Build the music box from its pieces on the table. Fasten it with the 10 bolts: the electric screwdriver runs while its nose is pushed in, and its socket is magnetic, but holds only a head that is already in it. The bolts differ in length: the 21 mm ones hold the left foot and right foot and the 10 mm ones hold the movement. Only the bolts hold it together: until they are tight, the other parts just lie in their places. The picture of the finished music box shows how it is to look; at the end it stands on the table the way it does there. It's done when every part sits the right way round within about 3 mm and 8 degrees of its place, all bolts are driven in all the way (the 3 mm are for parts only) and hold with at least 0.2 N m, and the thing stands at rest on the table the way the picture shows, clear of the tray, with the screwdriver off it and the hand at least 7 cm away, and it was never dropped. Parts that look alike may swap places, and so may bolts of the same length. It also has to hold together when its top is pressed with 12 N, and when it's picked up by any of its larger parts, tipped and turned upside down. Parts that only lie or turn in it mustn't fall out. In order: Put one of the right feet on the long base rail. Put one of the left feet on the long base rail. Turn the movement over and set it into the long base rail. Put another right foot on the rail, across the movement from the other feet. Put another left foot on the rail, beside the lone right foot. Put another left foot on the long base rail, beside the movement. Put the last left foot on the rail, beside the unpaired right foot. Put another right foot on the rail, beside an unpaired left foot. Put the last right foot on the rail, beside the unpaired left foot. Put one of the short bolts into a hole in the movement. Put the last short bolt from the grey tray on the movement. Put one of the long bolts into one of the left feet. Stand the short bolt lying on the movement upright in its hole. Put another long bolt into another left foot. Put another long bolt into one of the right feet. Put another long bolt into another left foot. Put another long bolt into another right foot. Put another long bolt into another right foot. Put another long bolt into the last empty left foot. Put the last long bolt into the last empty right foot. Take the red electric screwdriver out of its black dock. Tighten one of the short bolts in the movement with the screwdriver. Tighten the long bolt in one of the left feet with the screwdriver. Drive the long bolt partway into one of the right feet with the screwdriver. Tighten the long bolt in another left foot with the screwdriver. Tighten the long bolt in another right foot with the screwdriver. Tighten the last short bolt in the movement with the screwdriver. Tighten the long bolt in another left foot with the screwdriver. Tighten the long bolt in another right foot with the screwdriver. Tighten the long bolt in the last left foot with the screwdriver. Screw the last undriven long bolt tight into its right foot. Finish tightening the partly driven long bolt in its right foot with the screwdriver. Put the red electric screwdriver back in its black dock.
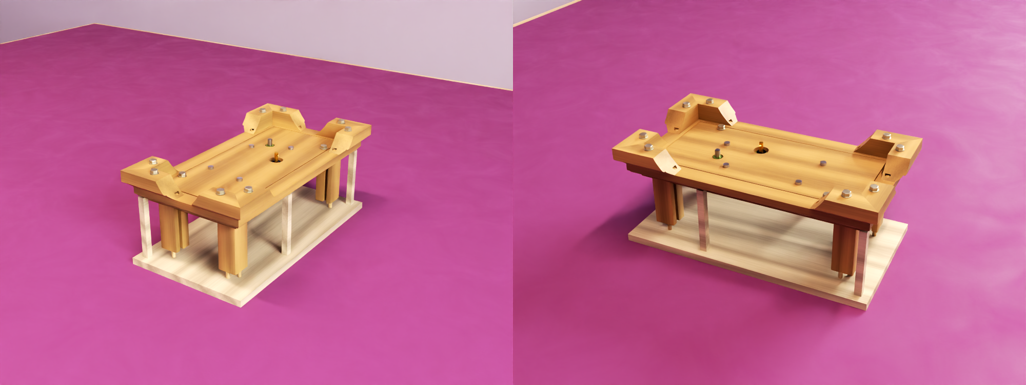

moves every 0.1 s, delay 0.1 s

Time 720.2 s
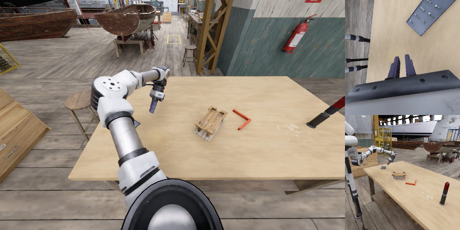C547 R465621367467579449457536583015e452552316 E500546

R452511498501490516500
R452513500501491516500
R453515500501491516500
R455516500502491516500
R458520500503492517500
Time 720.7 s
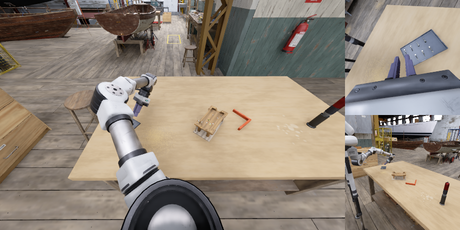C547 R439628366456568442434519573015e451558316 E500546

R462524500502493516500
R473526500501495511500
R484524500501498506500
R494515501
R498506501
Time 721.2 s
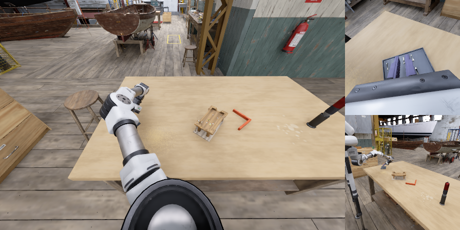C547 R422640366448559438424501565015e452569319 E500546

R500501500
hold
hold
hold
hold
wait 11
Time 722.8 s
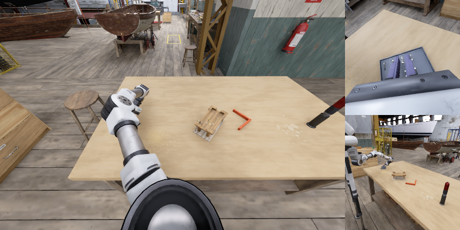C547 R422641366448559439424500565015e452570319 E500546

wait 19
R500502499
R501506497500498501500
R502510497
R501511498500499500500
R500509499
R500505500
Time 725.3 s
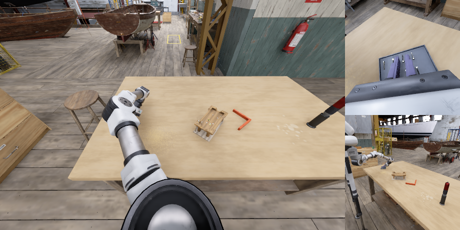C547 R422645365449559438423500564015e452573320 E500546

R500502500500500500485
R500501500
hold
hold
hold
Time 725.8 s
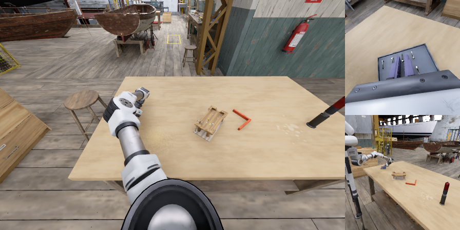C546 R422646365449559438423500564006e452573320 E500546

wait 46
R501499500
R503490500
R508478499500500499500
R518469496500502494500
R528466494499504489500
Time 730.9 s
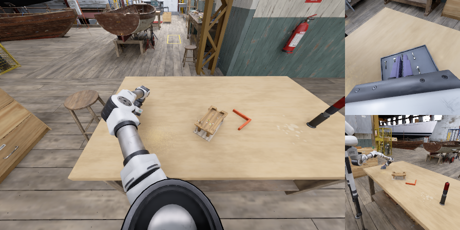C547 R424641365449559438423500564006e452570319 E500546

R534468492499505485500
R537473491498505483500e490477486
R539479490498506482500
R541483490499507482500
R543484491500507482500
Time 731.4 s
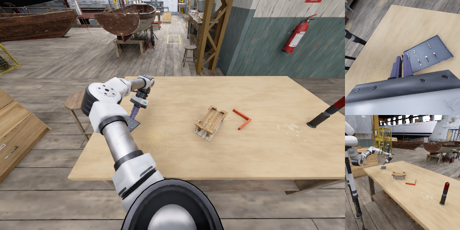C547 R441626361460570441433521571006e446554312 E500546

R544485491500507482500
R545489490500507483500
R544491489501508483500
R544491489501508483500
R544491490502508483500
